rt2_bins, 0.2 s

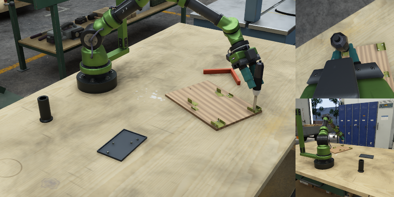R 630 148 882, 61 -23 -76, -36 -93 0, 28. Camera 1064 -1059 1503, -53 70 -48, 80 59 -2

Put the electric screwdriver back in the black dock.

0 128 129 130 128 128 128 255
